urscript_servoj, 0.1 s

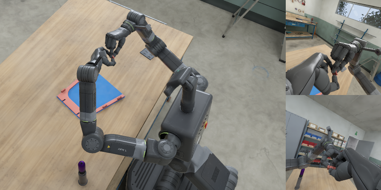R joints 103 22 -33 85 106 -70 10, 460 9 521, -9 70 -70, 38 68 63, 0, tips 15 37 124, 17 55 126, 7 44 65, -9 41 58, -21 41 53. L joints 105 24 -35 82 107 -83 56, 458 12 508, -45 -72 -53, -83 55 -4, 13, tips 17 -27 107, 18 -66 107, 6 -45 63, -10 -43 56, -22 -42 51. Torso joints 185. Base. Camera 0 929 1631, 17 -57 -80, -89 -44 12
servoj([1.7950, 0.3884, -0.5829, 1.4918, 1.8468, -1.2200, 0.1806]) # right
rq_move(255) # right
set_thumb([0.015, 0.037, 0.124]) # right
set_index([0.017, 0.055, 0.126]) # right
set_middle([0.007, 0.044, 0.065]) # right
set_ring([-0.009, 0.041, 0.058]) # right
set_little([-0.021, 0.041, 0.053]) # right
servoj([1.8293, 0.4195, -0.6152, 1.4260, 1.8737, -1.4452, 0.9693]) # left
rq_move(220) # left
set_thumb([0.017, -0.027, 0.107]) # left
set_index([0.018, -0.066, 0.107]) # left
set_middle([0.006, -0.045, 0.063]) # left
set_ring([-0.010, -0.043, 0.056]) # left
set_little([-0.022, -0.042, 0.051]) # left
set_torso([0.185])
set_base([0.000, 0.000, 0.0000])

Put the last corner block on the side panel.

set_thumb([0.017, 0.048, 0.120]) # right
set_index([0.018, 0.043, 0.121]) # right
set_middle([0.007, 0.045, 0.063]) # right
set_ring([-0.010, 0.042, 0.057]) # right
set_little([-0.021, 0.042, 0.051]) # right
servoj([1.8294, 0.4195, -0.6150, 1.4250, 1.8741, -1.4456, 0.9688]) # left
set_thumb([0.017, -0.026, 0.107]) # left
set_index([0.018, -0.067, 0.107]) # left
set_middle([0.006, -0.045, 0.062]) # left
set_ring([-0.011, -0.043, 0.056]) # left
set_little([-0.021, -0.042, 0.051]) # left
set_base([0.000, 0.000, -0.0001])
